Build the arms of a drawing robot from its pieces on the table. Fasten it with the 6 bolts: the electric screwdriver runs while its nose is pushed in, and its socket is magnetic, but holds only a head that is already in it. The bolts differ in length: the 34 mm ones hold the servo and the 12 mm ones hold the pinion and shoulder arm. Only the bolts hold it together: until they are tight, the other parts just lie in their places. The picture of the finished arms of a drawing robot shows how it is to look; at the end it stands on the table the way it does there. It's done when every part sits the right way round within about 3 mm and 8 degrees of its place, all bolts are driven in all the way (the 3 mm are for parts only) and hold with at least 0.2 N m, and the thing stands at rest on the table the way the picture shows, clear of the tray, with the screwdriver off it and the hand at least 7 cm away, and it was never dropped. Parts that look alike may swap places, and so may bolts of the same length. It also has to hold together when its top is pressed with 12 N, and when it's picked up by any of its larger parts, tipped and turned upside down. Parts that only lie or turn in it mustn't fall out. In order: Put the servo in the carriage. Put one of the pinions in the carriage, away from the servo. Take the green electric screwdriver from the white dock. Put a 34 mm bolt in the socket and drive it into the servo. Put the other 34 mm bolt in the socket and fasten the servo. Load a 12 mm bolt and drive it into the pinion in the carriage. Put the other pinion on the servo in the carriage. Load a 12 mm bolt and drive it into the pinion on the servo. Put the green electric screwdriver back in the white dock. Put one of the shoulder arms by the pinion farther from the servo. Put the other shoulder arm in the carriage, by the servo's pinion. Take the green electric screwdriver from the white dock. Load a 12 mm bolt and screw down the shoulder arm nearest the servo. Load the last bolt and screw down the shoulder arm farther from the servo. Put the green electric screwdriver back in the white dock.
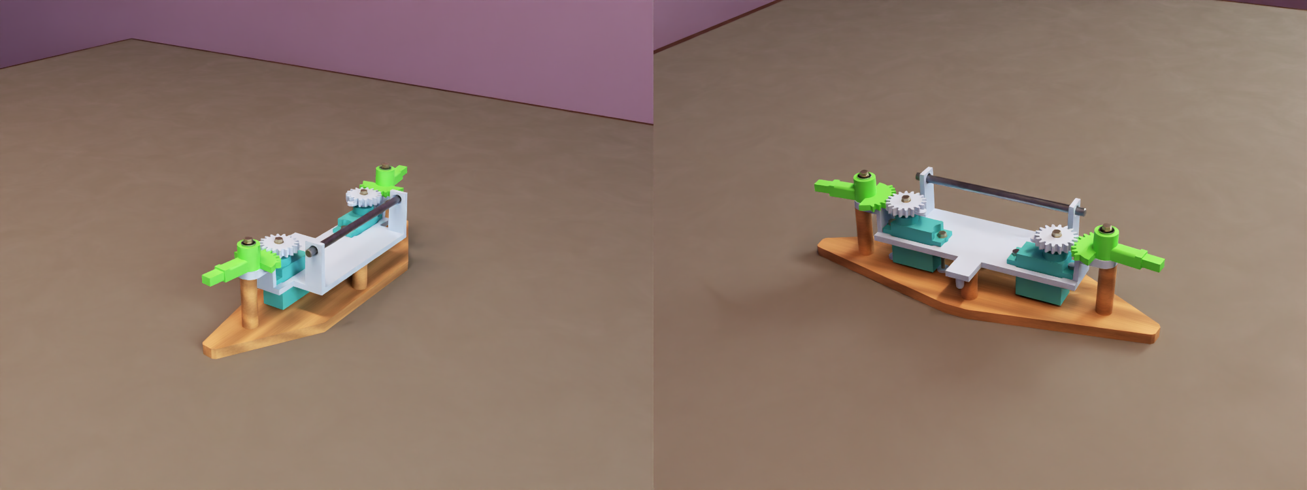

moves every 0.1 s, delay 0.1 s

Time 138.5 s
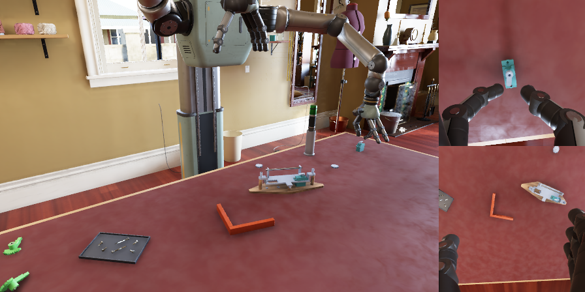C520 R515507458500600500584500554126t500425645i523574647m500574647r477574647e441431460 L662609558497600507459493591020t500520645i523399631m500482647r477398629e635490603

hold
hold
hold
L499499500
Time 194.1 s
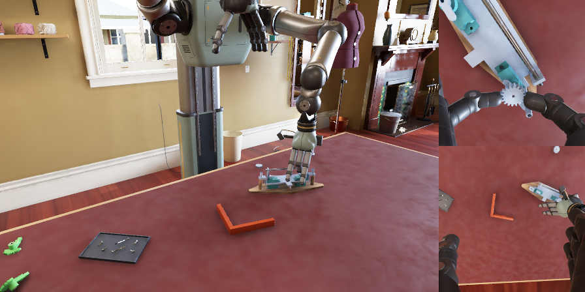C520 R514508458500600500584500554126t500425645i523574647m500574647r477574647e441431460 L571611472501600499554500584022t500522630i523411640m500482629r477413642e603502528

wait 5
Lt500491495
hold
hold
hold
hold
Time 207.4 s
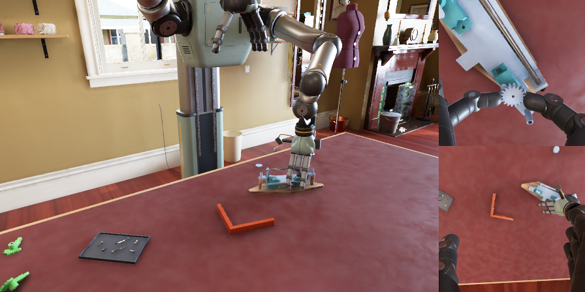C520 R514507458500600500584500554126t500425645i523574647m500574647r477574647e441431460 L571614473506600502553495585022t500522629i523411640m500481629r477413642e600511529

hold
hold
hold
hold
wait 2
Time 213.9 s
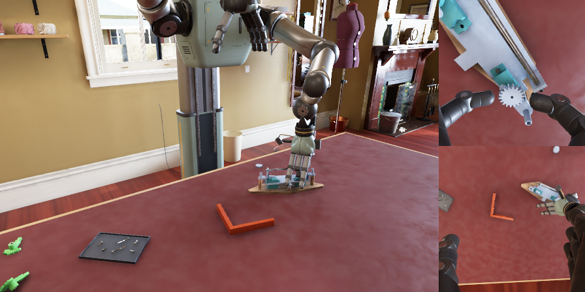C520 R514507458500600500584500554126t500425645i523574647m500574647r477574647e441431460 L571613473506600502553495585037t500528629i523400632m500473630r477402633e599516531

L499483502e504482494
L500483502i500496496
L500486501r500498498e503487496
L500491501
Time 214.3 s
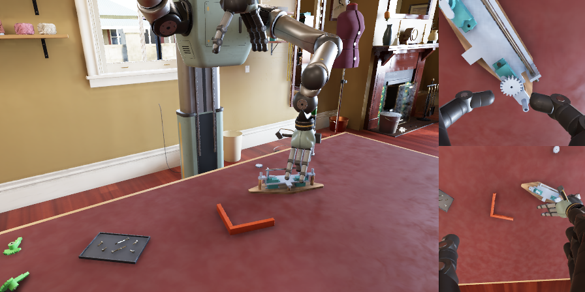C520 R514508458500600500584500554126t500425645i523574647m500574647r477574647e440431460 L571607473506600501553496585037t500528629i523400632m500473630r477403634e602510530

Lr500497497
hold
Lr500495496
hold
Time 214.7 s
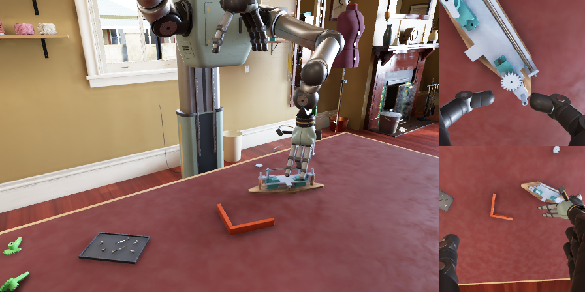C520 R514508458500600500584500554126t500425645i523574647m500574647r477574647e440431460 L571606473506600502553495585037t500528629i523400631m500473630r477404635e602509530

Lr500495496
Lr500496496
Lr500497497
Lr500497497
Lr500497498
hold
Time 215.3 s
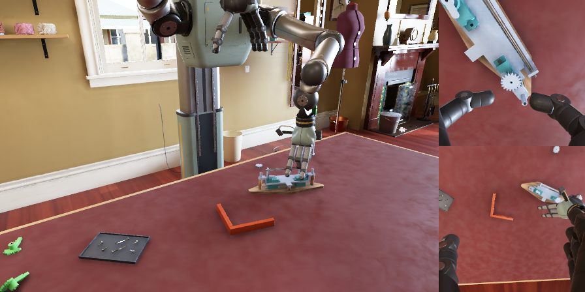C520 R514508458500600500584500554126t500425645i523574647m500574647r477574647e440431460 L571606473506600502553495585037t500528629i523400631m500473630r477401632e602509530

Lr500497497
hold
hold
hold
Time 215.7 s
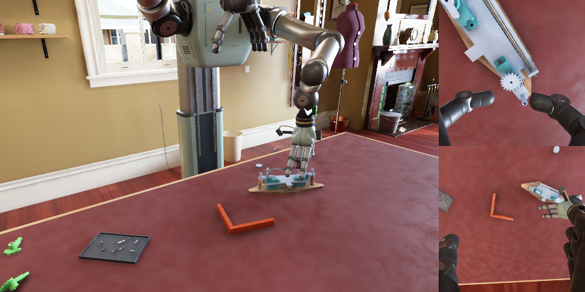C520 R514508458500600500584500554126t500425645i523574647m500574647r477574647e440431460 L571606473506600502553495585037t500528629i523400631m500473630r477398629e602509530

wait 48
L500497501
L500493501e500492497
L500490501
L501488502e502488497
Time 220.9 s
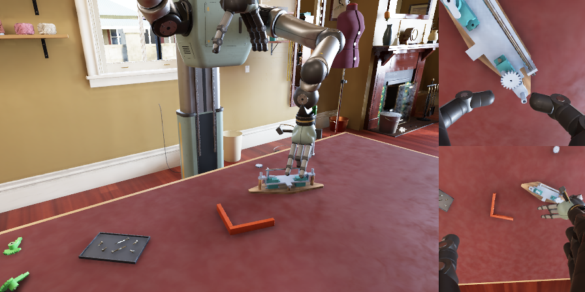C520 R514507458500600500584500554126t500425645i523574647m500574647r477574647e441431460 L571603473506600501553495585037t500528629i523400631m500473630r477398629e602506529

L500488502
L500489501e501488497
L500493502
hold
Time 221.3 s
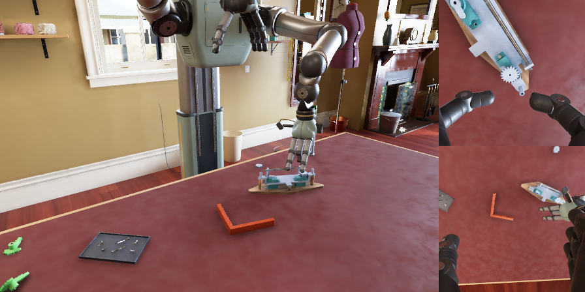C520 R514508458500600500584500554126t500425645i523574647m500574647r477574647e441431460 L571599473506600502553495585037t500528629i523400631m500473630r477398629e604502529

hold
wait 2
B499501500
B492506500
B481515500
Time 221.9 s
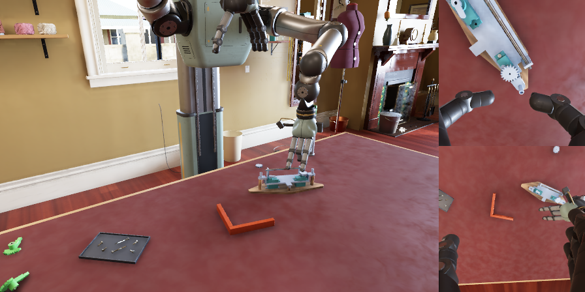C520 R514508458500600501584500554126t500425645i523574647m500574647r477574647e441431461 L571600474506600502553495585037t500528629i523400631m500473630r477398629e604502530

B470524500
B462530500
B456534500
B455535500
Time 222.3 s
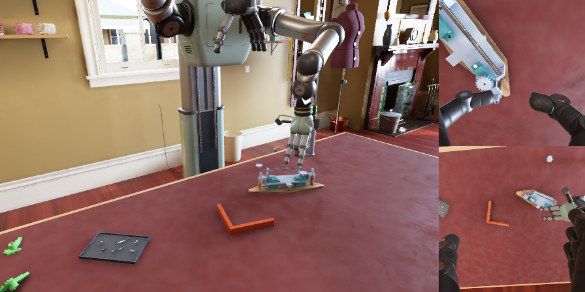C520 R516507476500600500584500554126t500425645i523574647m500574647r477574647e442431481 L573599491506600502553495585037t500528629i523400631m500473630r477398629e606502550

B459532500
B467526500
B477517500
B489508500
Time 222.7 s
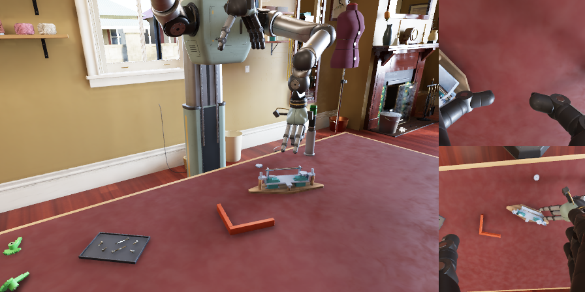C520 R518507499499600500584501554126t500425645i523574647m500574647r477574647e445431500 L575599514506600501553496585037t500528629i523400631m500473630r477398629e607502568

hold
hold
hold
L499498503
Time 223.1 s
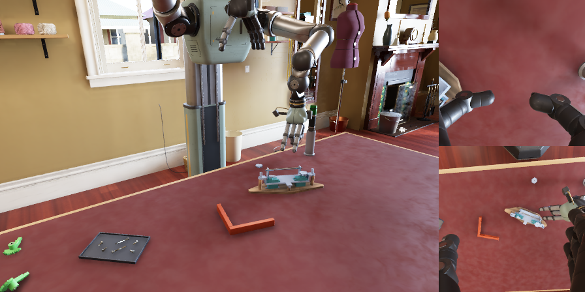C520 R518508497500600501584500554126t500425645i523574647m500574647r477574647e444431500 L575600512506600502553495585037t500528629i523400631m500473630r477398629e607502569

hold
hold
hold
hold
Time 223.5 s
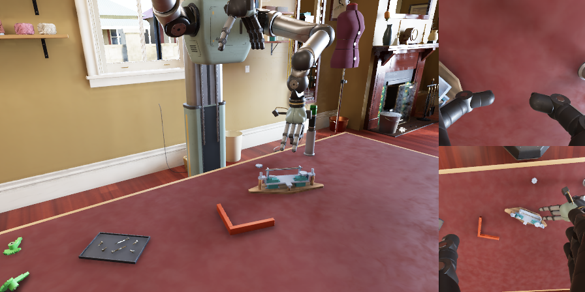C520 R518507499500600500584500554126t500425645i523574647m500574647r477574647e444431500 L575599514506600501553496585037t500528629i523400631m500473630r477398629e607502569

hold
hold
Lt500500501i500498498m500500501
Lt500507508i500503502m500492508r500505504
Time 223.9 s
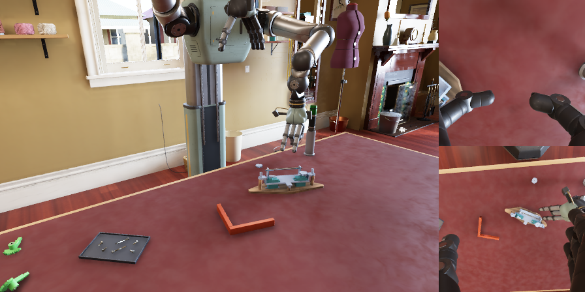C520 R518508498500600500584500554126t500425645i523574647m500574647r477574647e444431500 L575600513506600502553495585037t500528629i523400631m500473630r477398629e607502569

Lt500522516i500512508m500477516r500515511
Lt500537516i500519512m500465515r500523515
Lt500535509i500515508m500463507r500523513
Li500508503
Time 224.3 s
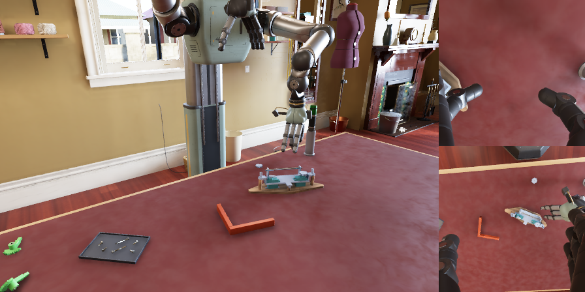C520 R518508498500600500584500554126t500425645i523574647m500574647r477574647e444431500 L575599513506600502553495585093t500555646i523419645m500444647r477415641e607502569

Lt500515498i500500499
Li500497497
Lm500499500
hold
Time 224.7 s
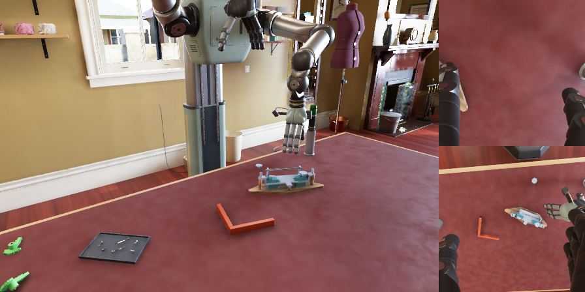C520 R518508498500600500584500554126t500425645i523574647m500574647r477574647e444431500 L575599513506600502553495585126t500576645i523427649m500426647r477426646e607502569

Li500495497
Li500495497
L500498501t500498500i500501498m500502500r500502500
L501495503500503500500t500496502i500501499m500502501r500503501
L503489505500507500500t500491504i500504500m500505502r500505502e505487501
